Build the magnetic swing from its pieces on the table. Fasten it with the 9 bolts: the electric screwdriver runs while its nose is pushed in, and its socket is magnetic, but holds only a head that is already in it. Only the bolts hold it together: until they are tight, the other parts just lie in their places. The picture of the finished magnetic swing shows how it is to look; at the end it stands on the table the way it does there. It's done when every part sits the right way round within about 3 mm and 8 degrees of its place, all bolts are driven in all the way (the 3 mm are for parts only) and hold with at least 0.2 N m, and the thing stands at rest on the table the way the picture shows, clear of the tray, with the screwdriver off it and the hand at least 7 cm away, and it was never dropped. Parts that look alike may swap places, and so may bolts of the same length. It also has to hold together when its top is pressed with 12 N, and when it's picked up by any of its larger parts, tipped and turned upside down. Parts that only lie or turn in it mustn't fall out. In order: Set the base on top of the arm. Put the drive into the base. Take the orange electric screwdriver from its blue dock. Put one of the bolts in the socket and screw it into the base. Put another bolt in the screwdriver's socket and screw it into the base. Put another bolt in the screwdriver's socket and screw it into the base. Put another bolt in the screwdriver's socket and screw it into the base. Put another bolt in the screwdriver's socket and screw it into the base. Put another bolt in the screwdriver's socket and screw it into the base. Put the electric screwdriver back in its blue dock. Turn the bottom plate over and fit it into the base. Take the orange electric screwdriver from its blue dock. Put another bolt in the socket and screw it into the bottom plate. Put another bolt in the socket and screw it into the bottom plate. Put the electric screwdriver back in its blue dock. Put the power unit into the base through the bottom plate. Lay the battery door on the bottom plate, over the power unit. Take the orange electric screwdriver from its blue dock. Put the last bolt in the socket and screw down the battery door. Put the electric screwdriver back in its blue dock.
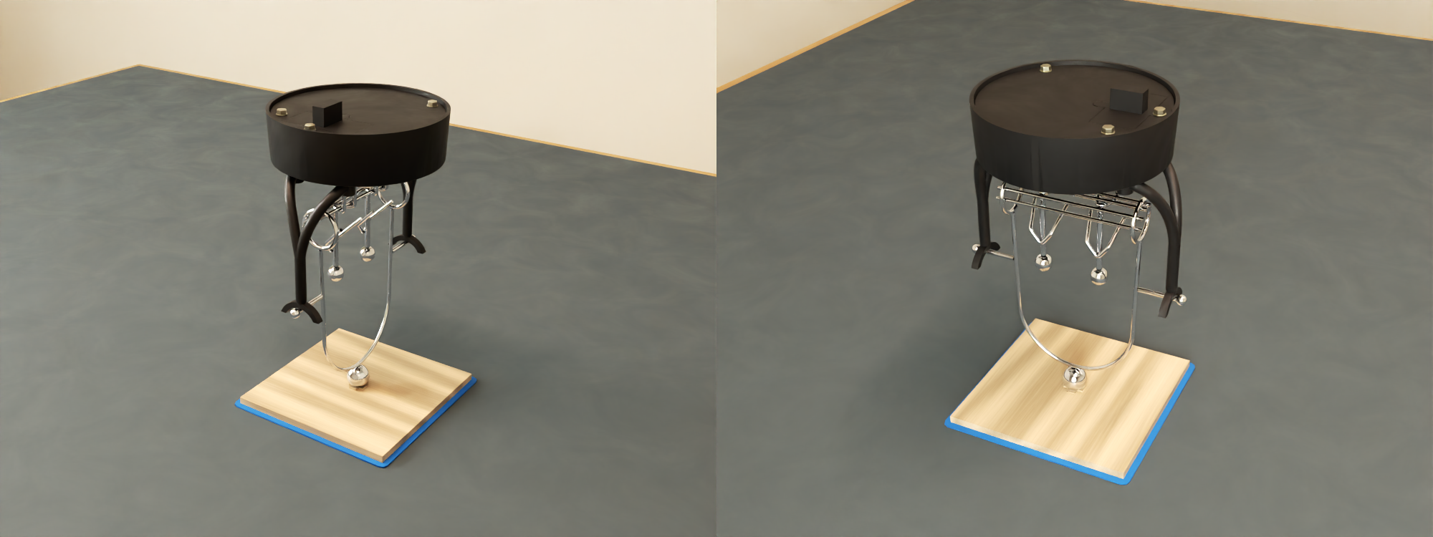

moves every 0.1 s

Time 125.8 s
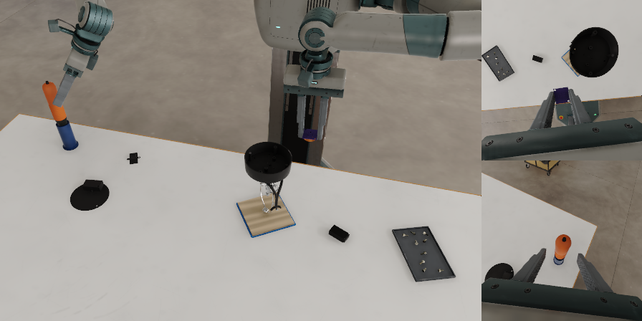C543 R370670501444583495491501600076e385607585 L540660443505600498405505530033e620588428

L462481479501541497500
L463492479501541497500e459499498
L463498479501541497500
L464506480501541497500
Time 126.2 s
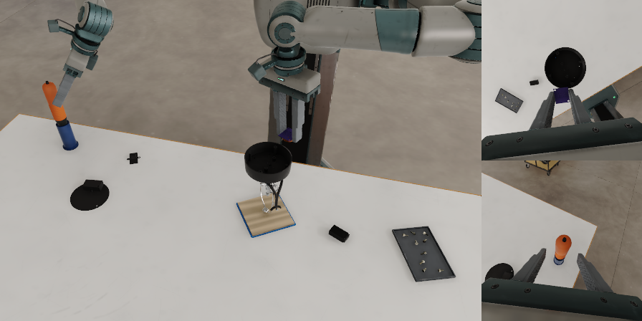C543 R370670501444583495491501600076e385608585 L526655436508600498431507572033e605586427

L465514482501539498500
L475522487501529498500
L485526491500518499500
L495523496500509500500
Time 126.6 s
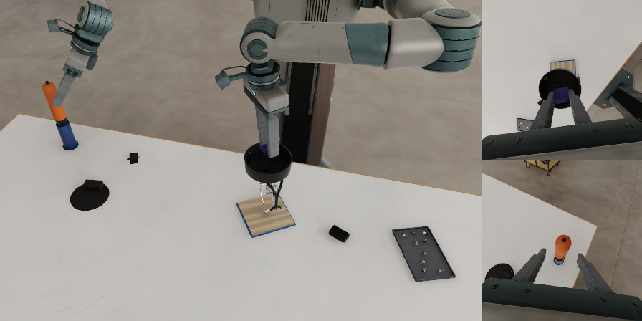C543 R370670501444583495491501600076e385608585 L516662431510599496464507593033e594592427

L500516498
L501510500
L501506501
L501503501
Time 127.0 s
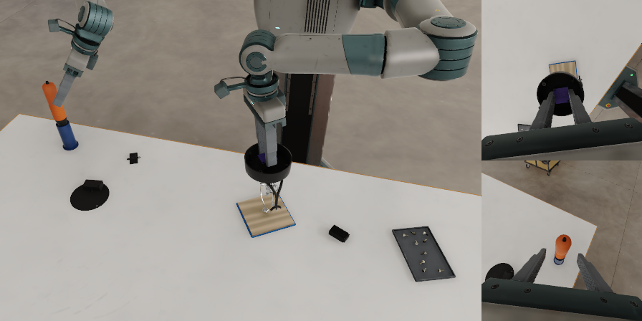C543 R370670501444583494491501600076e385608585 L515667430510599496467507594033e594595426

hold
hold
L502499501
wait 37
L502500501499500499500
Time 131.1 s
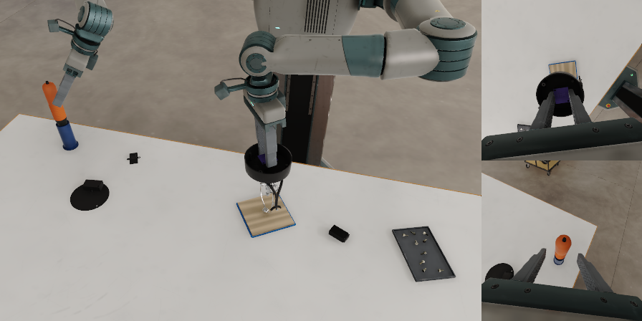C543 R370670501444583494491501600076e385608585 L516668430510599496467507594033e594595426

L502502501
L501504502498501498500
L501504502
L501503502499500498500
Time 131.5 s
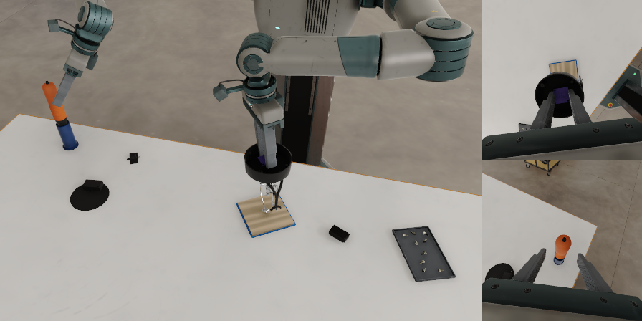C543 R370670501444583495491501600076e385608585 L516669430512599494468510594033e593595426

L502502501
L502502501
L503501500
L503500500
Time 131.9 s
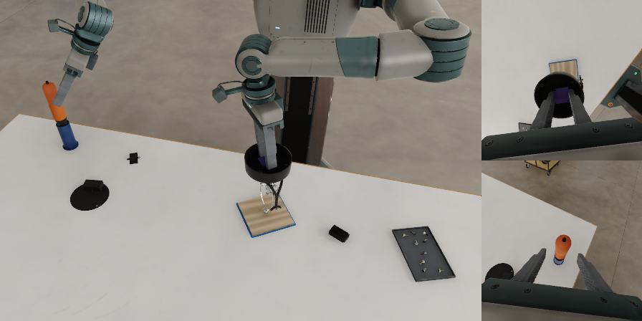C543 R370670501444583494491501600076e385608585 L516670430513599494467510594033e592596426

L504500499
L504500499
L504501499
L503501499
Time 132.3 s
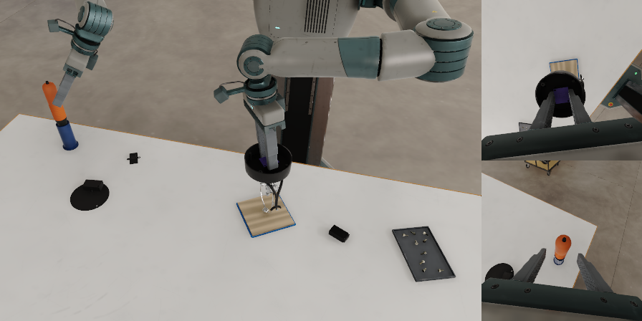C543 R370670501444583494491501600076e385608585 L517670430513599494467510594033e593596426

L503500499
hold
L502500499
L503499500
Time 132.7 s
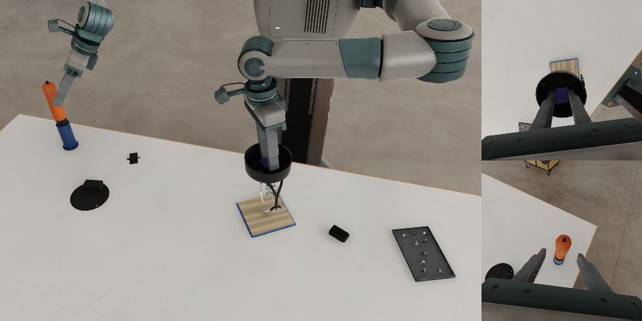C543 R370670501444583495491501600076e385608585 L517670429513599494467510594033e593596426

hold
L503499500500500502500
L503499499501500503500
L503500499502500505500
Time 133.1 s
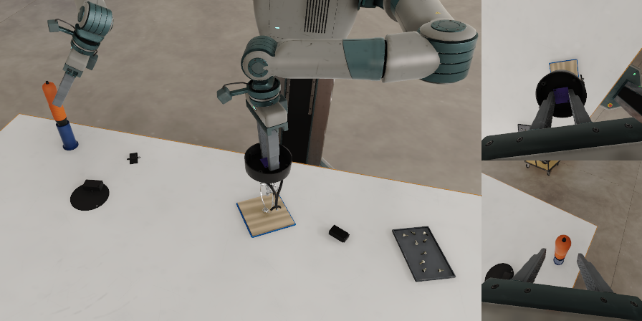C543 R370670501444583494491501600076e385608585 L517670429510599495467508594033e595596426

L503500500503500506500
L502500500503500506500
L501500500503500505500
L501501500502500504500
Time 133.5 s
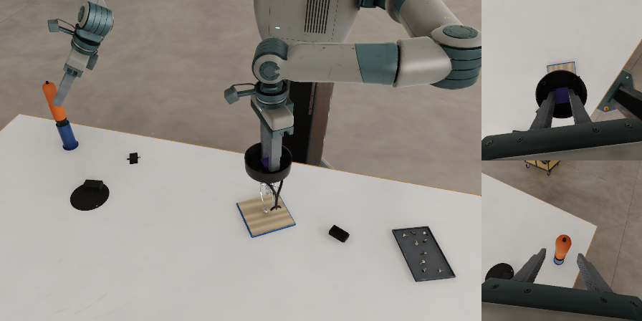C543 R370670501444583494491501600076e385608585 L517670429503600499467501594033e600599425

L501502501502500503500
hold
hold
L501501501
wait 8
L501500501
L502499501
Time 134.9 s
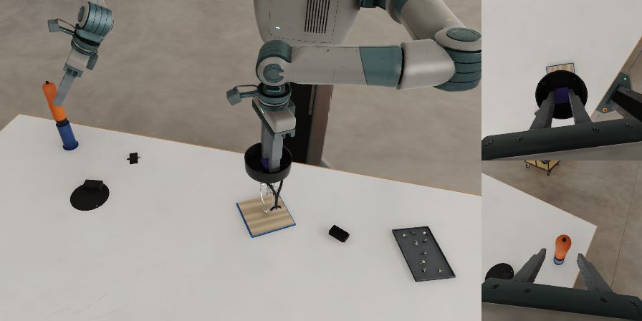C543 R370670501444583494491501600076e385608585 L517671429501600501467500594033e602600425

L502499501500500500514
L502499501500500500509
hold
hold
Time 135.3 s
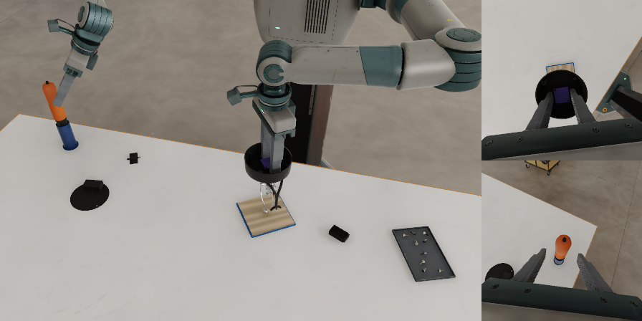C543 R370670501444583495491501600076e385608585 L517671429501600501467500594042e602600425

L501496500
L500488500
L500479500
L501469501
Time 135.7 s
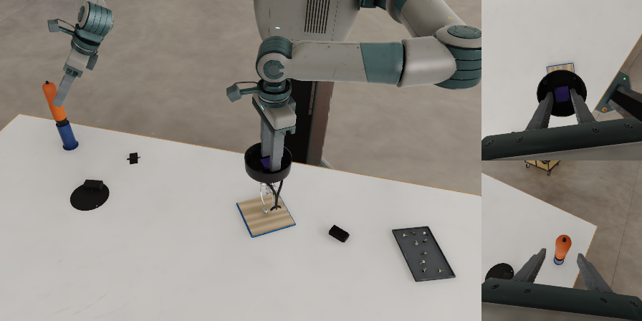C543 R370670501444583495491501600076e385608585 L517668429501600501467500594042e602598425

L502467501
L502471501
L502480501
R501499500 L501487500
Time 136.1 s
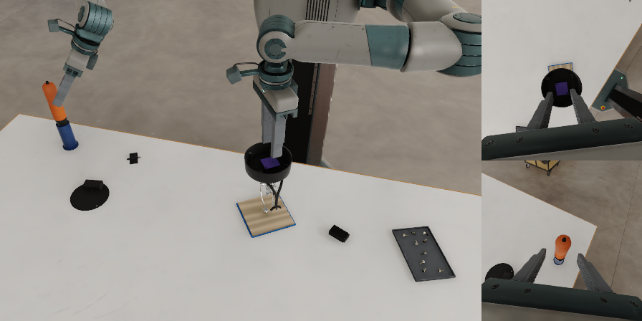C543 R370670501444583494491501600076e385608585 L517658429501600501467500594042e602592426

L501492500
Le498495501
hold
R501498501
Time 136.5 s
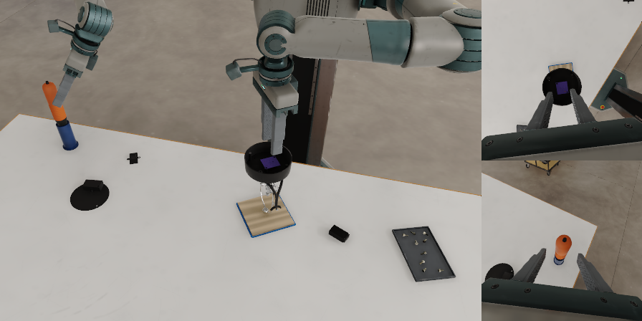C543 R370670500444583495491501600076e385608585 L517656429501600501467500594042e602591426

hold
hold
hold
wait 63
L504499500500500500503
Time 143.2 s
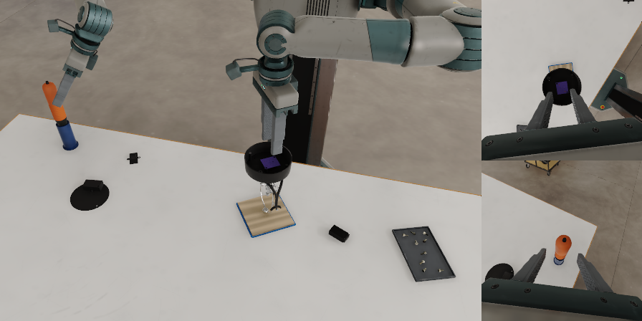C543 R370670501444583494491501600076e385608585 L517656429501600501467500594043e602590426

L510499499500501500500
L521499496500501500493
L535499491500502500500
L548500487500503501496
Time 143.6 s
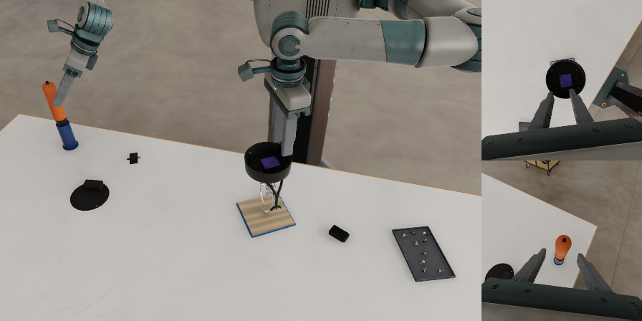C543 R370670501444583494491501600076e385608585 L525656427501600501468500595034e608591426

L556503484500504501500
L560507483500504500497
L561514483500504500500
L561520485500503499497e554513511
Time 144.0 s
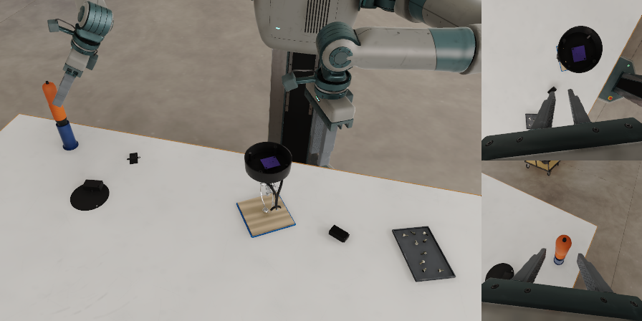C543 R370670501444583494491501600076e385608585 L546659420500600501473499596028e628594428

L561527486500503499500
L560530486500504500497
L557532486500504500500
L556533485500504500497
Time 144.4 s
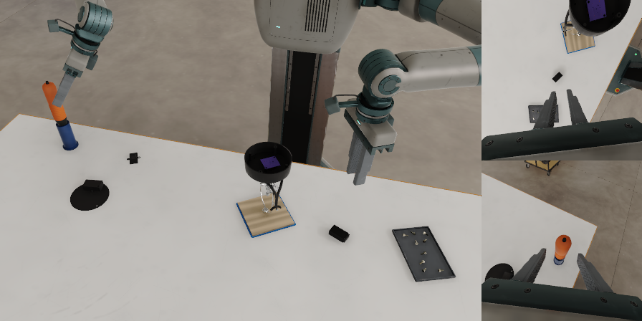C543 R370670501444583494491501600076e385607585 L567670415500600501478499597022e648600434

L554533484500503500500
L555534484500503500497
L555533484500503500500e536514521
L556533484499503500497
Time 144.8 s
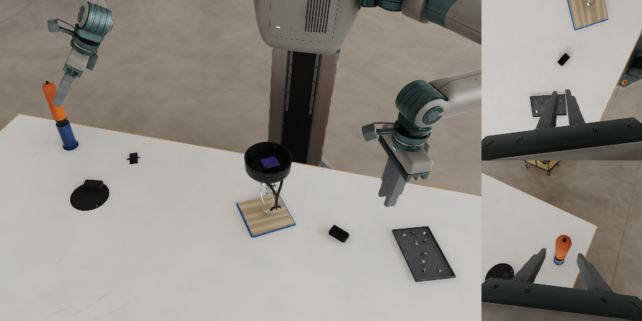C543 R370670501444583494491501600076e385607585 L586683409500600501482499598016e662607441

L555531484499503500500
L555531484499504500497
L556532484500504500500
L554531486500503499500e522509519
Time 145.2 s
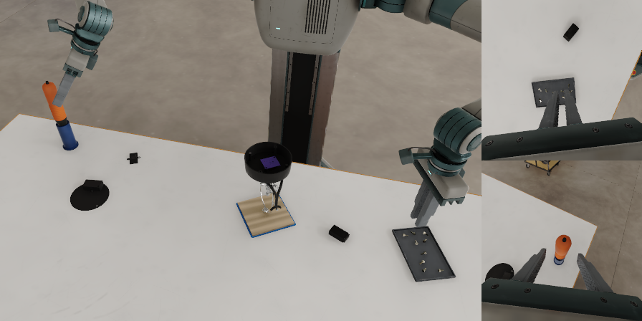C543 R370670501444583494491501600076e385608585 L605694403500600501486499599013e673612449

L546527488499503499500
L536521491
L525516494
L517510497500501500497
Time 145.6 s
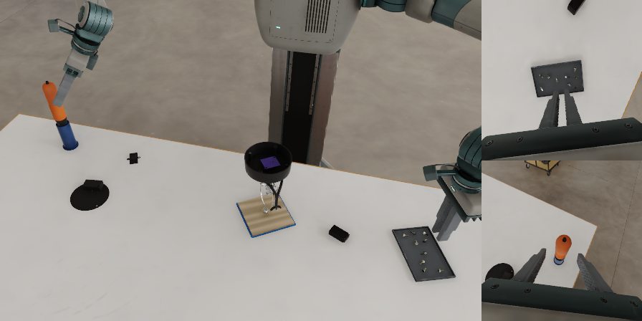C543 R370670501444583495491501600076e385607585 L617702399500600501488499599012e679614454

L511506498
L508503499
hold
hold
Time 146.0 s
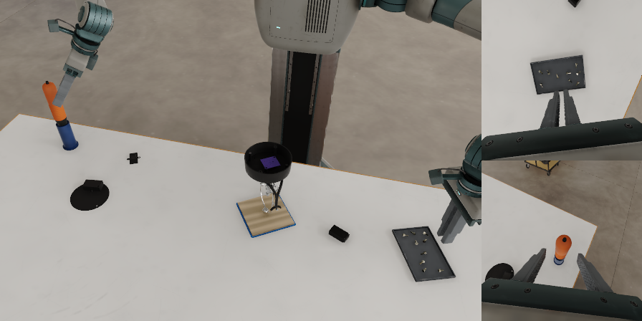C543 R370670501444583495491501600076e385607585 L620703399500600501489499599010e680615455

L501499500
hold
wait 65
R500500501500500500495
R497505500
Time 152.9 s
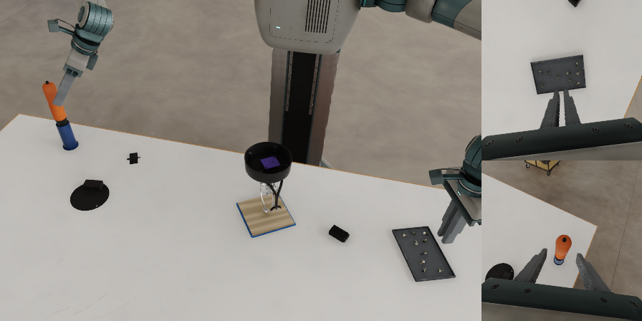C543 R370670501444583495491501600071e385607585 L620703399500600501489499599010e680615455

R493512499500500500493
R488521499
R484527500
R483527500
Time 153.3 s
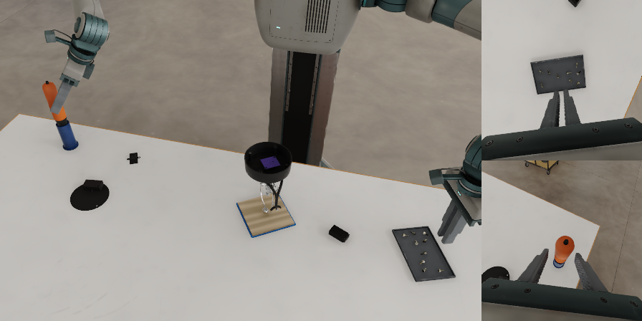C543 R365678500444583495491500600064e385608584 L620703399500600501489499599010e680615455

R485524500
R488518499
R492513499500500501503
R494508500
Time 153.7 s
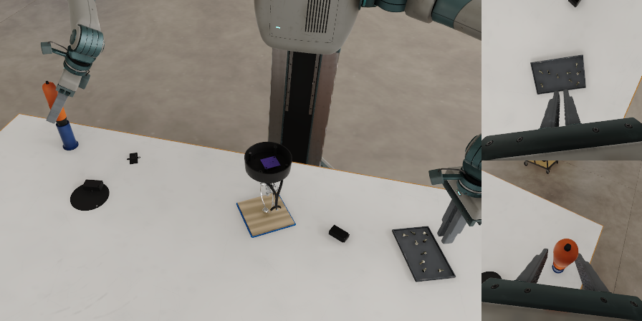C543 R361685500443582495492500600067e384608583 L620703399500600501489499599010e680615455

R497505500500500500495
R498503501
R499501501
R499500501
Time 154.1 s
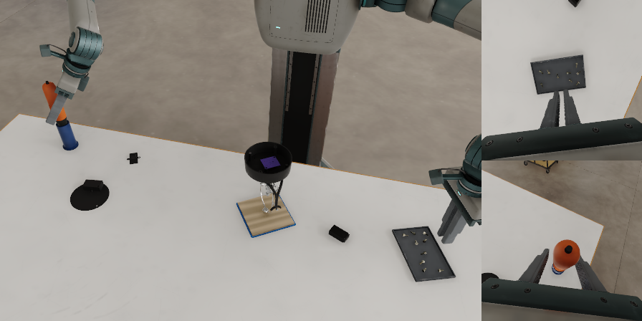C543 R360686499444583495492500600062e384608583 L620703399500600501489499599010e680615455

hold
hold
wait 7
R500499501500500500460
R500499501500500500460
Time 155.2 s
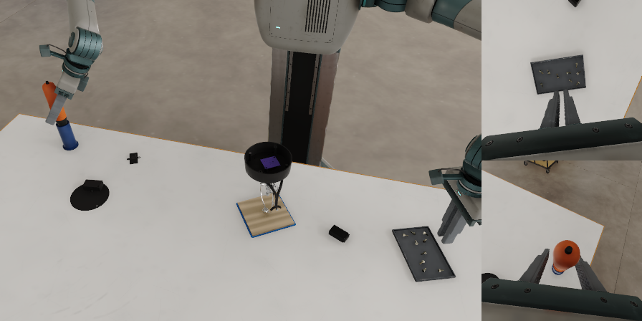C543 R360686499444583495491500600047e384608583 L620703399500600501489499599010e680615455

R500499501500500500460
R501499501499500501490
R501499501499500501490
R501499501500500500490
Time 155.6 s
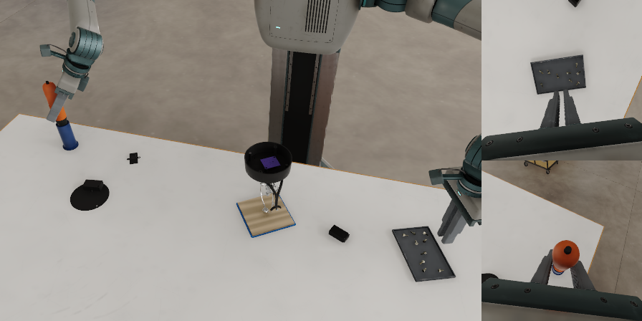C543 R360686499443582495491501600036e384608583 L620703399500600501489499599010e680615455

hold
hold
hold
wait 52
R500495501 L500499501500497500500
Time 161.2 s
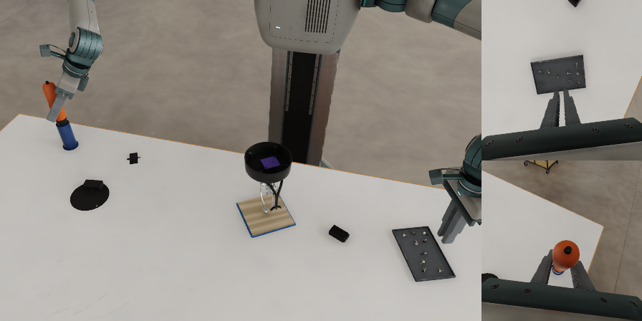C543 R360686499443582495491500600036e384608583 L620703399500600501489499599010e680615455

R500489501 L500500501500493500500
R500475501 L499500501500485501500
R501460500 L498501500499475501500
R503446499 L497502500499467501500
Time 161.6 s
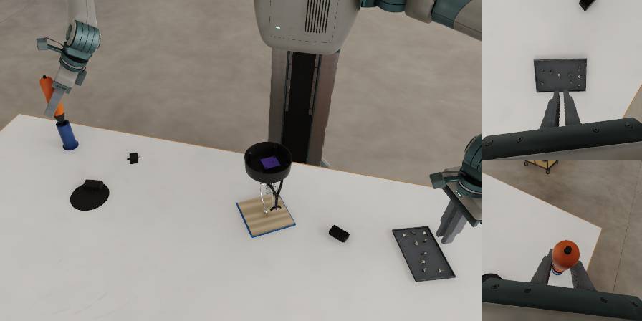C543 R359680500444583495491500600036e385608585 L619703399500600501473499596010e680615455

R505439498500499500500 L495503500500462501500e495501496
R513439494500497500500e499492495 L494503499500459501500
R526445487501495499500 L494502499500457501500
R540457479501493499500 L495503499500457501500
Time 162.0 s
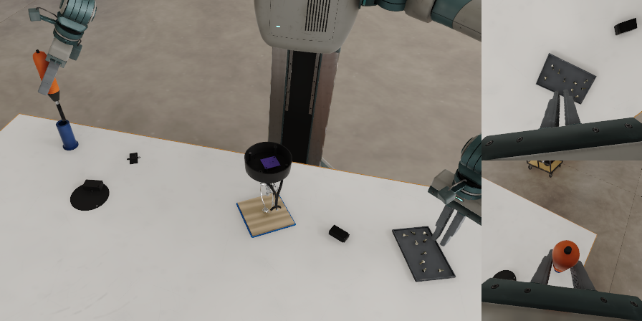C543 R363660497445583493488500599036e385606585 L617704398499600500430499572010e678616454

R550468473501491498500 L496502499501457501500e496501496
R556479469501489498500 L496503499501457501500
R559485468501488497500 L495503499501457501500
R560488467501488497500 L494502499501457501500
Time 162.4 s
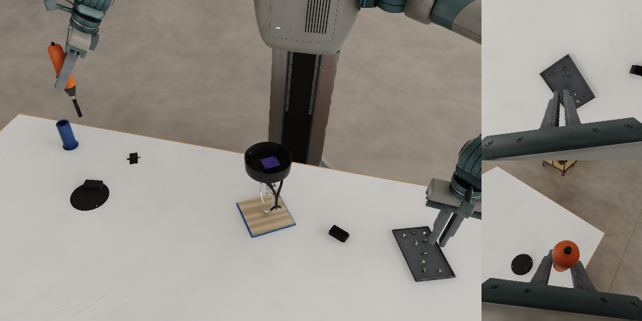C543 R381651487448585488476499597036e383600572 L615706397498600500404498526010e677617453

R560488467501488497500e501474450 L495502499501458501500
R559488467501488497500 L495502499501458501500
R559488467501488497500 L495503500501457501500
R559488467501488497500 L495504500501457501500
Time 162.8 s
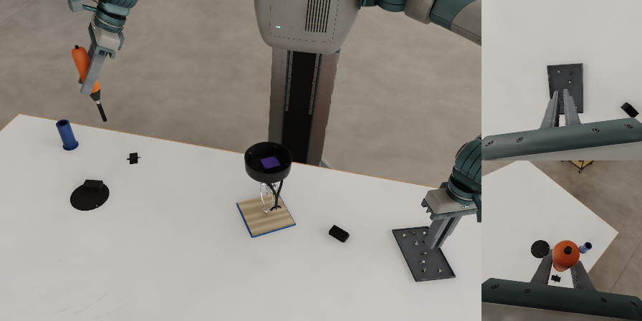C543 R402648475453586482462499593036e384592555 L612707396496600500403497474010e676618452

R560488467500488498500e513476445 L495502500501457501500
R560487467500488498500 L495502499501457502500e496503497
R560486468500488498500 L494502500502457502500
R559485468500488498500 L494502500502457502500
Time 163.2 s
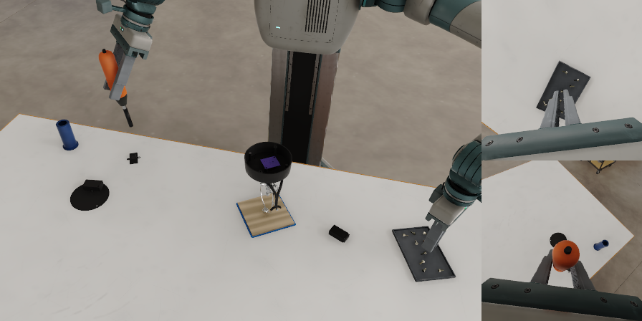C543 R422644462458587476449499586036e389583535 L611708395495600499430496429010e676619452

R558487469499488499500 L494503500502458501500
R557488469499487499500 L494502499502458501500
R557487469499487499500e529483452 L494502499502458501500
R557486469499488499500 L495501500502462501500e495502496
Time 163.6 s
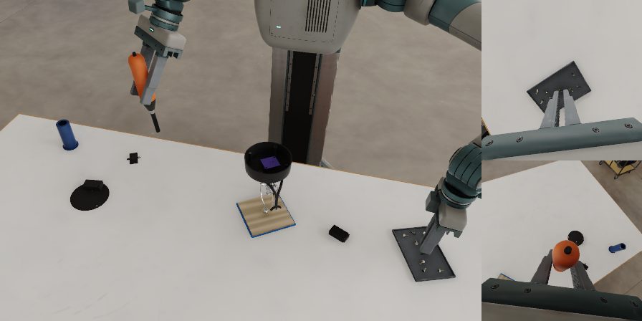C543 R443640451463588470437500577036e398576517 L609709394494600499475497403010e674621451

R558485468499488499500 L496501500502468501500
R558485468498488500500 L497500500501476501500
R557487469498488500500 L497501500501483501500
R557487470498488500500e538488462 L498500501501489500500
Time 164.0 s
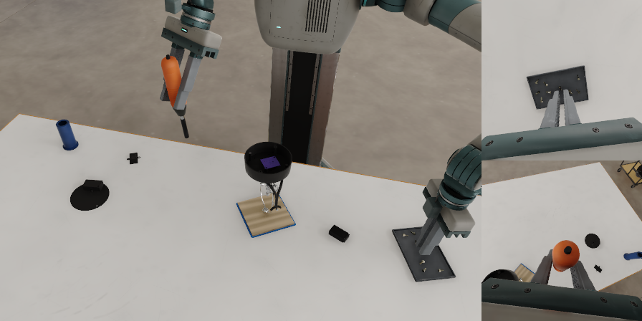C543 R463635438468587464426501568036e410571501 L608710394493600499508499400010e674621451

R557486471498488500500 L499499501500494500500
R557485470498488500500 L499498501500496500500
R557486470497488500500
R557488470497488500500
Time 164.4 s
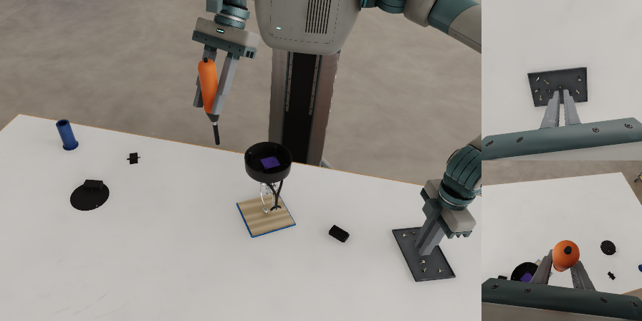C543 R484631427473587458417502556036e424567488 L607710394493600499515500401010e674622451

R557489470497488501500e543494470
R558490469497488501500
R558492469497487501500
R558494468497488501500
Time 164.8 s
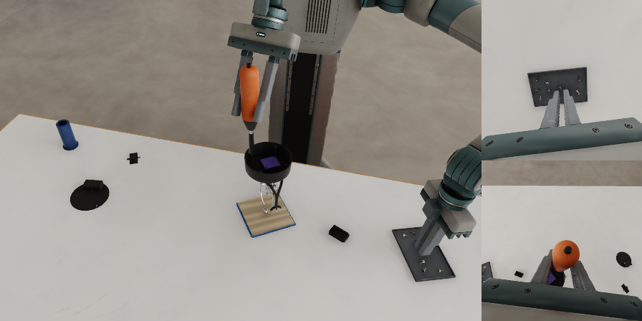C543 R505628415479585452410502543036e440565478 L607710394493600499515500401010e674622451

R556494468496488502500
R551495470496489502500
R542495476496491501500
R532495483497493501500
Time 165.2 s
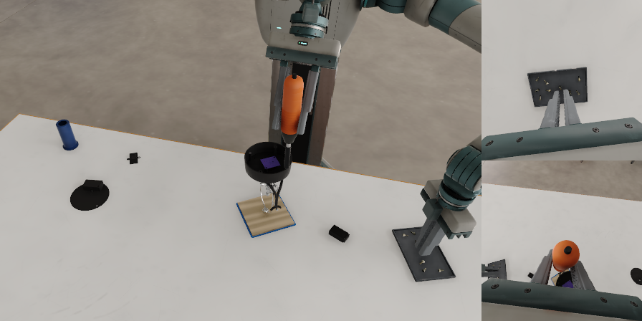C543 R524627404483583447405501531036e456566470 L607710394493600499515500401010e674622451

R521495490498495500500
R514496494
R508497497499498500500
R505498499
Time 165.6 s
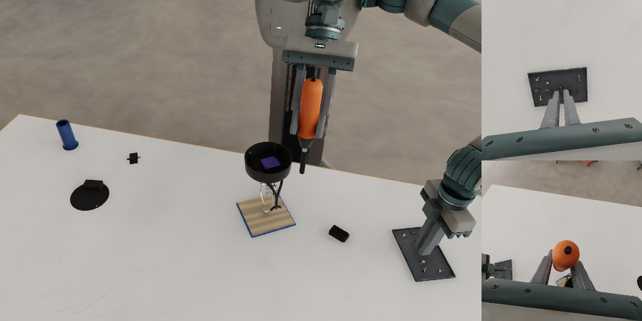C543 R530626400486582445404501526036e461566468 L607710394493600499515500401010e674622451

hold
hold
hold
R499499502
hold
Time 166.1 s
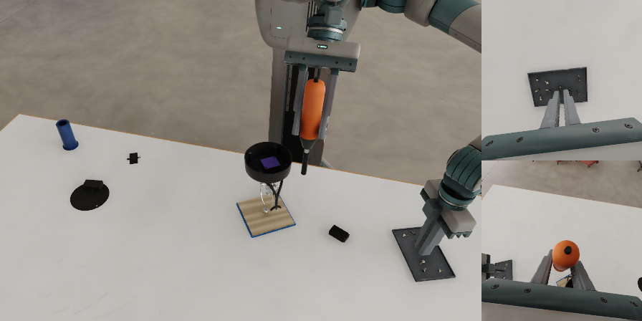C543 R531627400486582444403501526036e462566468 L607710394493600499515500401010e674622451

hold
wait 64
L500501502
L499506502
L499510502
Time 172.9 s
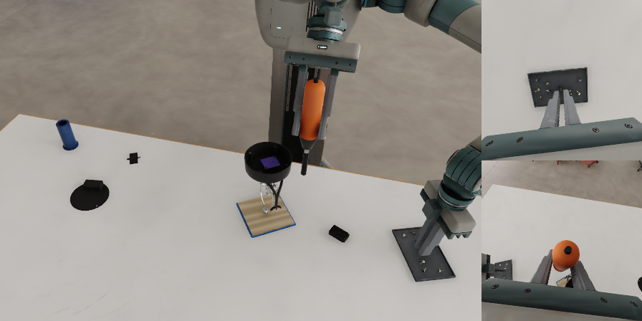C543 R531627400486582444403501526036e462566468 L607711394493600499515500401010e674622451

L499510501
L499508501
L499505501
L499503502
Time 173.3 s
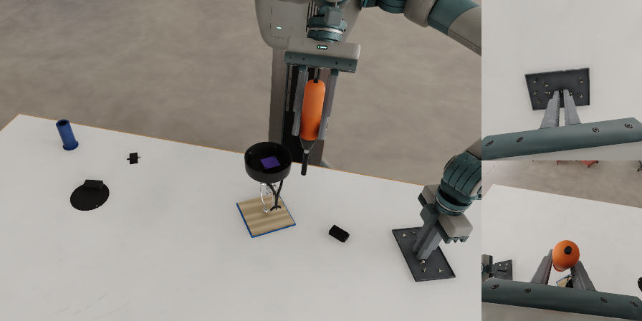C543 R531627400486582444403501526036e462566468 L607714394493600499515500401010e673624451

L499501502
hold
hold
L499499501500500500490
